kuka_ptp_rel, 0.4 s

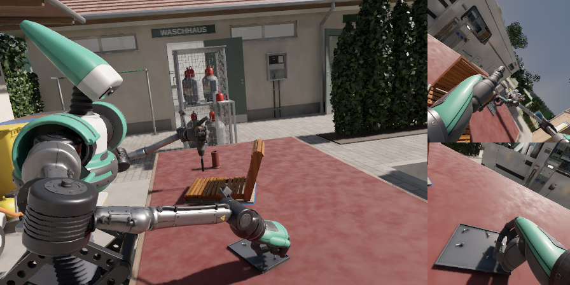R joints 85 75 -93 102 87 -29 19, 554 -276 16, -1 32 -95, 98 20 5, 0, tips 18 40 105, 19 53 107, 6 45 62, -10 43 56, -22 42 51. L joints 2 47 20 111 139 -65 17, 430 238 257, -27 -96 8, -96 26 -8, 0, tips 67 -95 79, 22 -48 81, 5 -45 80, -11 -39 76, -29 -45 77. Torso joints 177. Base. Camera 361 -936 481, 11 97 -22, 99 -14 -9

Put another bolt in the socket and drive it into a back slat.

R: PTP_REL {A1 0.37, A2 0.45, A3 0.45, A4 0.60, A5 0.75, A6 -0.81, A7 -0.39}
R: SET_thumb({thumb_x 1.1, thumb_y 6.6, thumb_z -4.6})
R: SET_index({index_x 1.2, index_y -5.8, index_z -4.3})
R: SET_ring({ring_x 0.3, ring_y 1.0, ring_z 0.1})
L: PTP_REL {A1 0.02, A2 -0.11, A3 0.03, A4 0.78, A5 0.05, A6 0.64, A7 0.55}
L: GRIP(0.2)
